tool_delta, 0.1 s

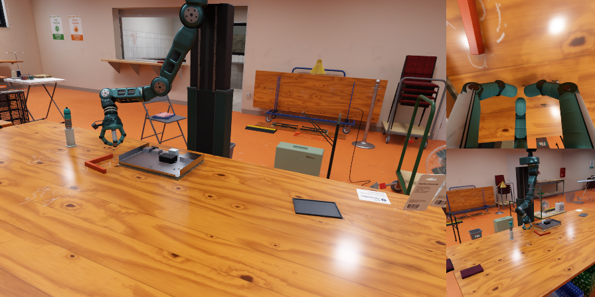R -511 470 1283, 0 100 0, -45 0 89, 15, tips 0 -15 136, 13 8 136, -14 8 136. Base. Camera 494, 2 34 94, 100 -5 0

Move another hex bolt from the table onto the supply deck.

R501502517500500499500t500501500i500500500m500500500 B500500500
